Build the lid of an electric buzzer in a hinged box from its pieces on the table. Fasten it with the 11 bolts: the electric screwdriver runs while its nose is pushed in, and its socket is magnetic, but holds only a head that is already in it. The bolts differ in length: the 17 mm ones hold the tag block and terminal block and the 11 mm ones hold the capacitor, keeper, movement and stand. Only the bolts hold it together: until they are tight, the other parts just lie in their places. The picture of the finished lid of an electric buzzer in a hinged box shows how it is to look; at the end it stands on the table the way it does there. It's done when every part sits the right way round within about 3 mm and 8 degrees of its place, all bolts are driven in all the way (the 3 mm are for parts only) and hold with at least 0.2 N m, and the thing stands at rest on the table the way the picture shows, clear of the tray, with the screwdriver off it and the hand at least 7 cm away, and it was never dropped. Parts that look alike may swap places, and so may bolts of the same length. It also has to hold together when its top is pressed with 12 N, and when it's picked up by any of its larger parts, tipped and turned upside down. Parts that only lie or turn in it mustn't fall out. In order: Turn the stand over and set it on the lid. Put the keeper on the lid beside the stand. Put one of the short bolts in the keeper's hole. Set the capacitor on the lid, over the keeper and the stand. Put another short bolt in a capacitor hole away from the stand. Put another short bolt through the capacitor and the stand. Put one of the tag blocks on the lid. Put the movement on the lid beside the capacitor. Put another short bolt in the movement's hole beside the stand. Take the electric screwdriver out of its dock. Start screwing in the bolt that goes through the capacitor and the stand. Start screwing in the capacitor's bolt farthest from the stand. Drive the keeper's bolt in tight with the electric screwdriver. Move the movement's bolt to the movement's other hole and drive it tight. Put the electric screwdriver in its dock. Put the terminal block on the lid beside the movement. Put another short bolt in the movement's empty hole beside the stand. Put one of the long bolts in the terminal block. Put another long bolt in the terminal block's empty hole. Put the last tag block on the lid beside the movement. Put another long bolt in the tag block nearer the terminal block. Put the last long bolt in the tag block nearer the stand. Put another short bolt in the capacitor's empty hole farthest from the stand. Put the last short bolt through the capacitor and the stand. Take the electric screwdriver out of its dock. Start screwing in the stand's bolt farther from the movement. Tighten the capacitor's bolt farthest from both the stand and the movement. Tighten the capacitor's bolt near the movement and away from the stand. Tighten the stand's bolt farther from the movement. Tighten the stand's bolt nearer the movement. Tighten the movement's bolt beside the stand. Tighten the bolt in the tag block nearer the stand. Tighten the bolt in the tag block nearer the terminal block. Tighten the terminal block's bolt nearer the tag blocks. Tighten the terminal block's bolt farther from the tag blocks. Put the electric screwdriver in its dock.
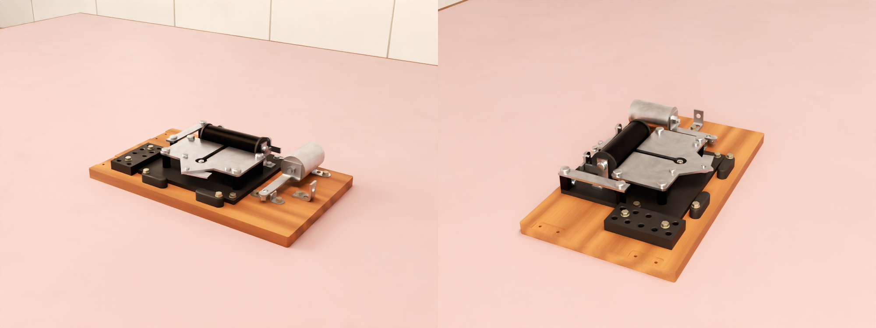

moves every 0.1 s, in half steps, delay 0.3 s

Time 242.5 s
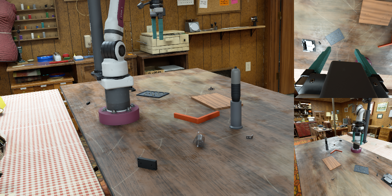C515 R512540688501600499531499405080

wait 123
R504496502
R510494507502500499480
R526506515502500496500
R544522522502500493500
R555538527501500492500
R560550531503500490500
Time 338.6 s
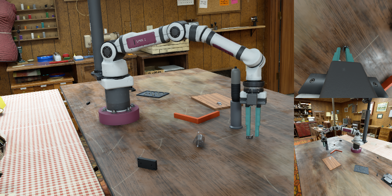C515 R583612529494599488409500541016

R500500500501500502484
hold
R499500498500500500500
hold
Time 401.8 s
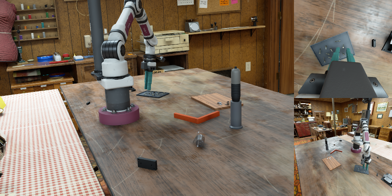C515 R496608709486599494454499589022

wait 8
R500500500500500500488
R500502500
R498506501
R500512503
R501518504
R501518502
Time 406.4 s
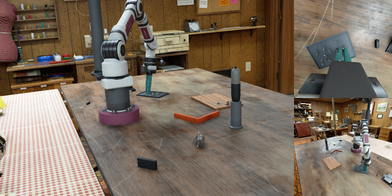C515 R496613709485599493454499589006

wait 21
R500500500
R500496500
R506482495500500497500
R515464489500504493500
R533460474499510486500
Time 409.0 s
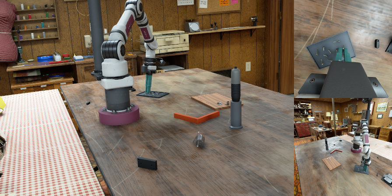C515 R496612709485599493454499589006

R556462454499516478500
R566468441497518472500
R565474437496520468500
R561482438496520468500
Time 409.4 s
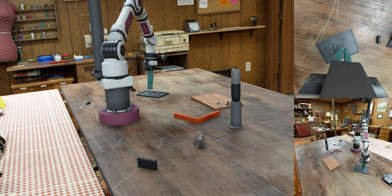C515 R499606706491599494457501590006

R557488439496520468500
R556488441496520468500
R555488443497520470500
R554490445497520470500
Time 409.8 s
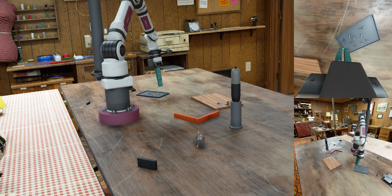C515 R514600692514599493474510596006

R555494450496518471500
R556496449495518469500
R557496446496520468500
R557498446498520467500
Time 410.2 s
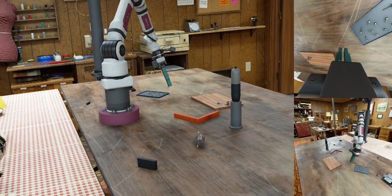C515 R526598680533594489491515598006

R557498443498520467500
R559498442498522467500
R562500442498522467500
R566500444498522467500
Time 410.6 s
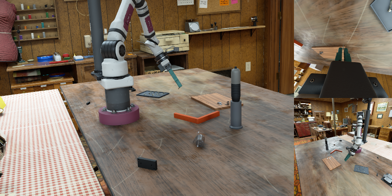C515 R536598669549585482507517598006

R571502441498520467500
R574504438497520465500
R575508437497522465500
R574510435498522467500
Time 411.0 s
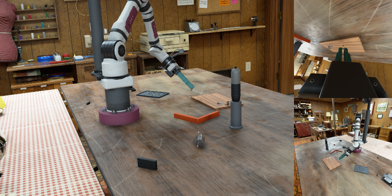C515 R551598656565570471528513595006

R570510433496520468500
R564510435497518470500
R560512436497518470500
R550518443498514474500
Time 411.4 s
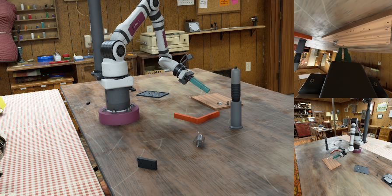C515 R567600642574554459545506589006

R538522454499510481500
R525522469499508486500
R513518483
R504512492
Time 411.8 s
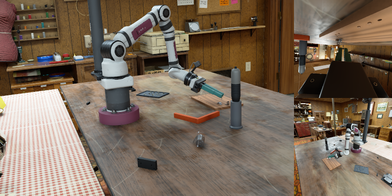C515 R578602630577540450555498583006

hold
hold
R500500500
hold
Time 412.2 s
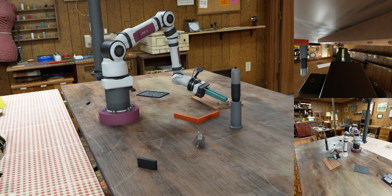C515 R581606626577535447558495581006

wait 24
R499500498
R499500496
R499500496
hold
hold
R502504499
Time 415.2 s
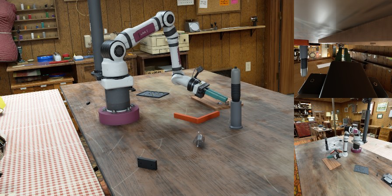C515 R581606625578535447558495582006

R502506499
hold
hold
hold
hold
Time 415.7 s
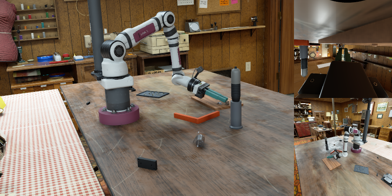C515 R581606625578534447558495581006

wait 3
R499502498
R499498498
R498496497
R499498496
R501500494
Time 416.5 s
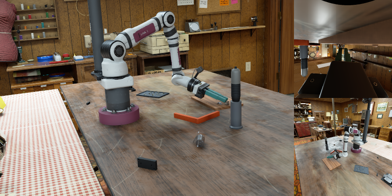C515 R581606625578534447558495582006

hold
hold
R500504500
R500506500
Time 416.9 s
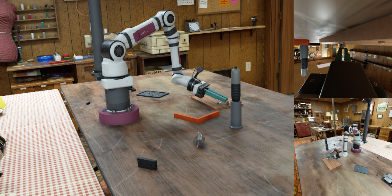C515 R581606624578535447558495582006

hold
hold
hold
hold
